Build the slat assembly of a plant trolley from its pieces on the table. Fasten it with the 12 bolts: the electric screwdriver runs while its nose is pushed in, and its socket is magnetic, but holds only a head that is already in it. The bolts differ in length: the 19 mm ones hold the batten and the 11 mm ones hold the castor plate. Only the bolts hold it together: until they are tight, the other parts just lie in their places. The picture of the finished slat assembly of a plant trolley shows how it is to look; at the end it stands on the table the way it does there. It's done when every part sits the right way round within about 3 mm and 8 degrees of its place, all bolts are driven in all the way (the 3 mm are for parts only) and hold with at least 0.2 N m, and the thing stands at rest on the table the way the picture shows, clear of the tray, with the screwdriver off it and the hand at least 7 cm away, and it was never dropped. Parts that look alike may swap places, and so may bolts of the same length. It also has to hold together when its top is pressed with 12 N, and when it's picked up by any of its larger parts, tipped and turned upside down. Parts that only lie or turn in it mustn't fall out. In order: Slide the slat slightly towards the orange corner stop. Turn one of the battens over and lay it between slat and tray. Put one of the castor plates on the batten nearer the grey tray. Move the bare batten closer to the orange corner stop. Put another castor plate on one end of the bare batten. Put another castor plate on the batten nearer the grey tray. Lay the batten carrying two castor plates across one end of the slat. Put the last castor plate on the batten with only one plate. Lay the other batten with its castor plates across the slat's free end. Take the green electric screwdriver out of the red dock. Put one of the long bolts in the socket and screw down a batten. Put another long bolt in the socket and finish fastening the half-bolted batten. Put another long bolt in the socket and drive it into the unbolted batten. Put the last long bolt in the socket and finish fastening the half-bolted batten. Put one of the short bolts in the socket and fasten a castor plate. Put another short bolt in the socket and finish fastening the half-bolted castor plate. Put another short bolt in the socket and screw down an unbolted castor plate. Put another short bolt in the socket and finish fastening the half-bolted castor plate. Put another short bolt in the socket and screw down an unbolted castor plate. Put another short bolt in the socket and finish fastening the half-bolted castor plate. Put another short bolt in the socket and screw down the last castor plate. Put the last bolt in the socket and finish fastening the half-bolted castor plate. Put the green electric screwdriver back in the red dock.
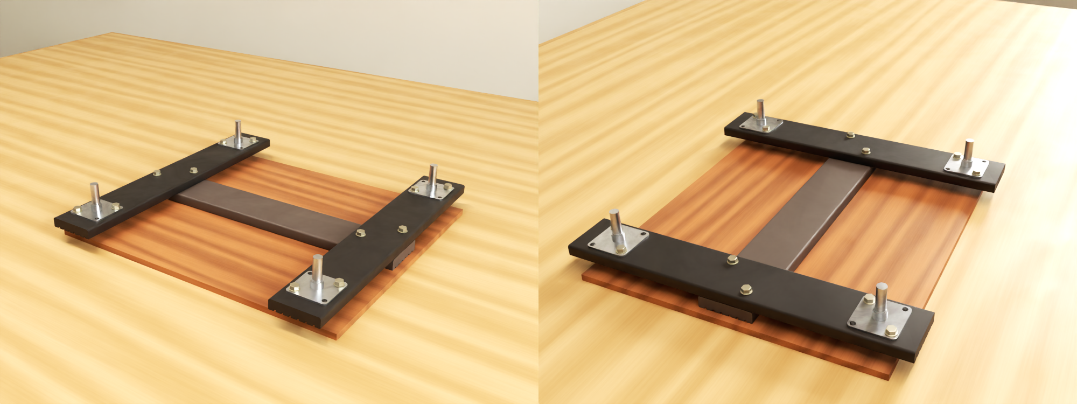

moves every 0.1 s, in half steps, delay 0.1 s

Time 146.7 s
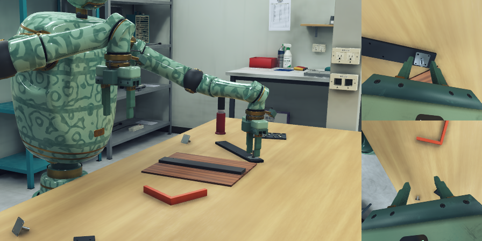C511 R461559580500600499588500453062e395520556 L567614696499600500537500407044e514554744

L500498500
hold
L500492500
L498484501
L493476500
L485470495
L478470491
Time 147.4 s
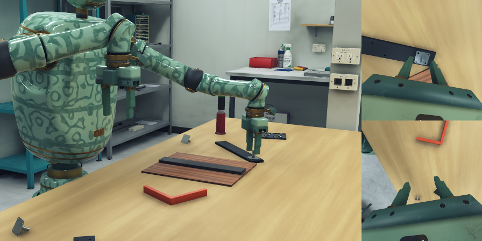C511 R461559580500600499588500453062e395520556 L567611696499600500537500407044e514554745

L471474488
L473482491
L480488494
L488492496
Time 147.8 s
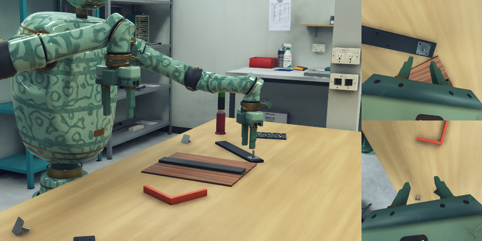C511 R461559580500600499588500453062e395520556 L562606693500600500537500407044e514553748

hold
hold
L500500500
hold
hold
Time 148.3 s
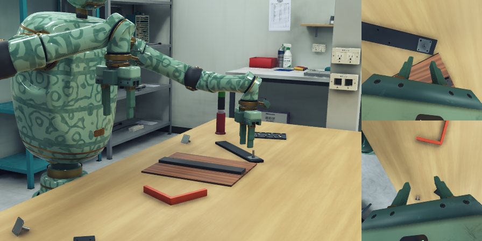C511 R461559580500600499588500453062e395520556 L561606693499600500537500407044e514553749

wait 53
R498500501500500500518
R500504496500498500500 L498492501
R504512488500494500500 L495484503
R509524473500488500500 L489470509
